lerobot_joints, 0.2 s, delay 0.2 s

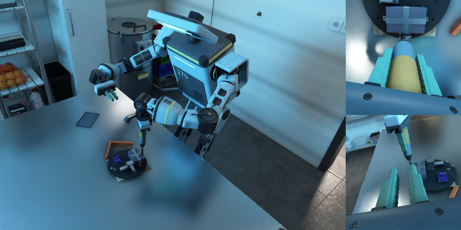R joints 63 40 -36 88 125 -68 110, 528 -137 255, 0 98 -19, 100 0 0, 15. L joints 95 29 -75 92 74 -96 -140, 531 136 170, 4 0 -100, -34 -94 -1, 34. Torso joints 448. Base. Camera 1127 1029 1113, -53 -60 -60, -77 64 5
{"right_j1.pos": 63.0, "right_j2.pos": 39.9, "right_j3.pos": -35.6, "right_j4.pos": 88.0, "right_j5.pos": 125.0, "right_j6.pos": -68.2, "right_j7.pos": 109.7, "right_grip.pos": 14, "left_j1.pos": 95.2, "left_j2.pos": 28.8, "left_j3.pos": -74.6, "left_j4.pos": 91.8, "left_j5.pos": 73.8, "left_j6.pos": -96.3, "left_j7.pos": -140.1, "left_grip.pos": 31, "t1.pos": 447.8, "forward.pos": 0.0, "left.pos": 0.0, "turn_left.pos": 0.0}

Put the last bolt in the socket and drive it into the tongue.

{"right_j1.pos": 63.0, "right_j2.pos": 39.9, "right_j3.pos": -35.6, "right_j4.pos": 88.0, "right_j5.pos": 124.9, "right_j6.pos": -68.2, "right_j7.pos": 109.7, "right_grip.pos": 14, "left_j1.pos": 95.1, "left_j2.pos": 29.1, "left_j3.pos": -74.4, "left_j4.pos": 92.3, "left_j5.pos": 73.6, "left_j6.pos": -95.9, "left_j7.pos": -140.0, "left_grip.pos": 0, "t1.pos": 448.0, "forward.pos": 0.0, "left.pos": 0.2, "turn_left.pos": 0.0}
